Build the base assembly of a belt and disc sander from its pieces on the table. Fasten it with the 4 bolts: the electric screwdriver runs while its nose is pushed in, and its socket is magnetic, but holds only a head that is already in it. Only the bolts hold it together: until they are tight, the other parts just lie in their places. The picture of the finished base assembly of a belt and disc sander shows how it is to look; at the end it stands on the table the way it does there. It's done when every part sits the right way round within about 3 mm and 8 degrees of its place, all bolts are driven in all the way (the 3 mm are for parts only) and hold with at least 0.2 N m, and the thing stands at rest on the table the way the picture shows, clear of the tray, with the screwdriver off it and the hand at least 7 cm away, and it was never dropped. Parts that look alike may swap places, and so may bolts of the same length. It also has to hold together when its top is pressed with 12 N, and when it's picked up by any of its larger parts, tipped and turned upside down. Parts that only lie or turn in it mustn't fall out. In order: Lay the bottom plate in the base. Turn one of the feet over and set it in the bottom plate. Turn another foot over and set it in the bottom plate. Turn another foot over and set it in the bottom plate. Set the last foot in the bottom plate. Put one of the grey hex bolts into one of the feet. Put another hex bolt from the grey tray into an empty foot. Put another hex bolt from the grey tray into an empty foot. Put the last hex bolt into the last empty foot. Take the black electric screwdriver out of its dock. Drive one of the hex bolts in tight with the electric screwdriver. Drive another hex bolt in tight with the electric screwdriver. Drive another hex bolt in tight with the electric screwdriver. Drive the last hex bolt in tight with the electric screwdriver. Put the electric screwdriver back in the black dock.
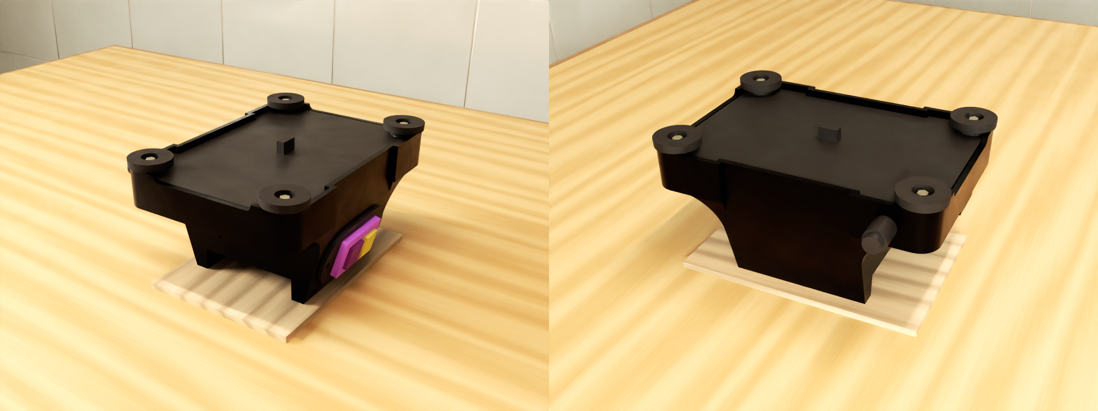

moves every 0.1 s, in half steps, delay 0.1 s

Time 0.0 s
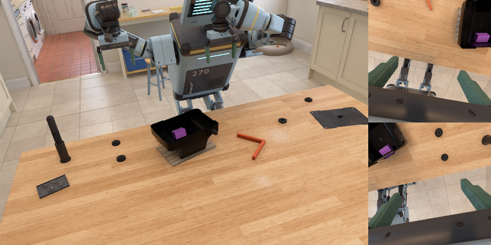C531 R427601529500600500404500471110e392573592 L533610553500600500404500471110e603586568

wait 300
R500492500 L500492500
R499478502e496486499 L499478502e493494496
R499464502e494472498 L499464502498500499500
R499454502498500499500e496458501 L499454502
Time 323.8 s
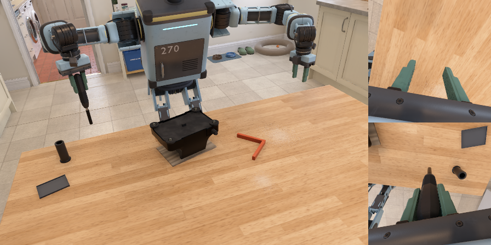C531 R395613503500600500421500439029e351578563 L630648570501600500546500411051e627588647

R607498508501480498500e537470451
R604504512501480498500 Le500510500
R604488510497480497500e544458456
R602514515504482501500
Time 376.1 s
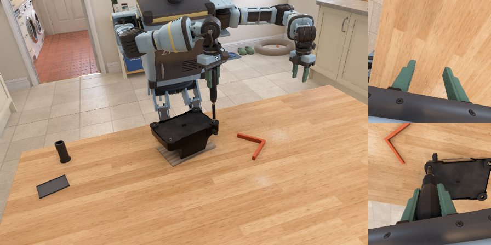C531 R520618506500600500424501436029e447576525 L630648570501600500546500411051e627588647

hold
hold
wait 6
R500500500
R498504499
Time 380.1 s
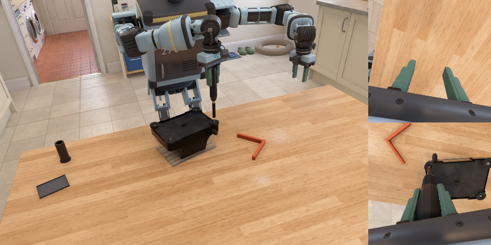C531 R520616506500600500424501436029e447575525 L630648570501600500546500411051e627588647

hold
hold
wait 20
R500500500
R500508500
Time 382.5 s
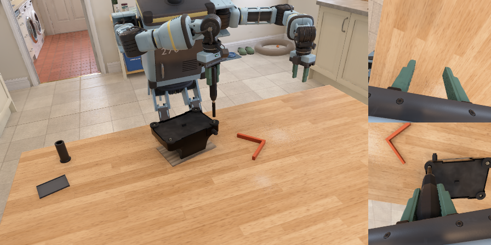C531 R520615506501600501424501436029e447575525 L630648570501600500546500411051e627588647

R501514503
R501516503
R501512503
hold
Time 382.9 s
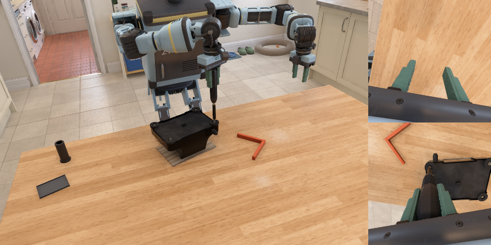C531 R521618506501600501424501436029e447577525 L630648570501600500546500411051e627588647

hold
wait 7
R500500500
R498504499
R498508499
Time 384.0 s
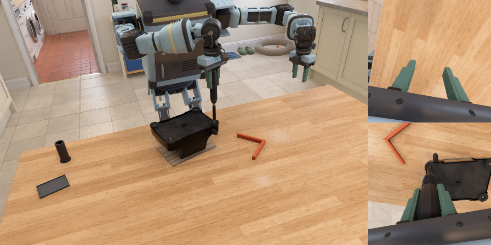C531 R521619506501600501424501436029e447577525 L630648570501600500546500411051e627588647

R500510500
R500512500
R500512500
R500512500
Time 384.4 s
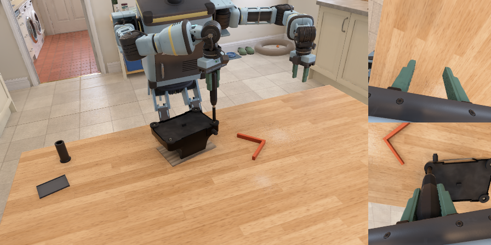C531 R521621506501600500424501436029e447579525 L630648570501600500546500411051e627588647

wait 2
R500508500
hold
R500510500
hold
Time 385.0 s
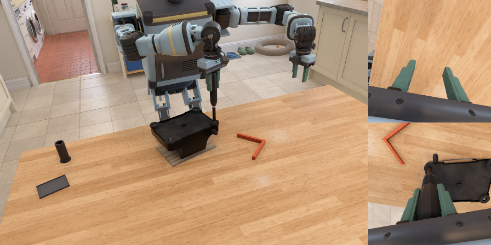C531 R521622506501600500424501436029e447579525 L630648571501600500546500411051e627588647

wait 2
R499508497
hold
R499510497
R497510495
